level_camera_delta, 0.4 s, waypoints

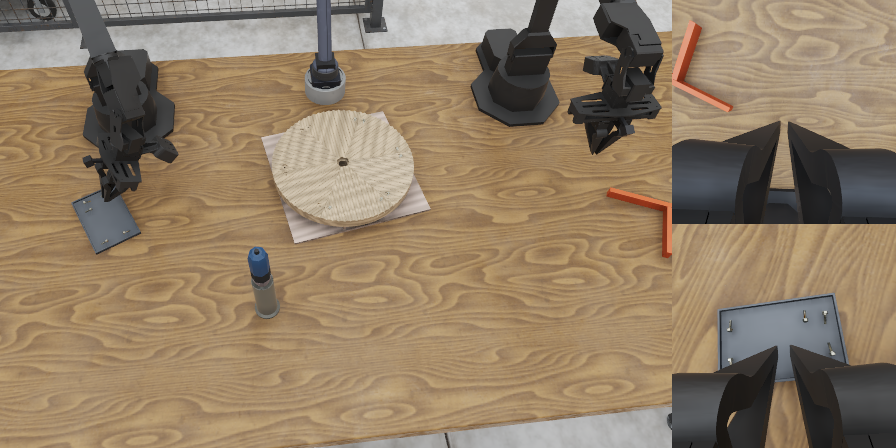R -444 930 669, -39 88 -28, -50 6 86, 10. L 505 787 692, 2 100 -10, -99 1 -10, 6. Camera 1744, 2 84 55, 100 -2 0

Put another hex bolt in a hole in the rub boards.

R464516506502495510500 L500500500500500500501
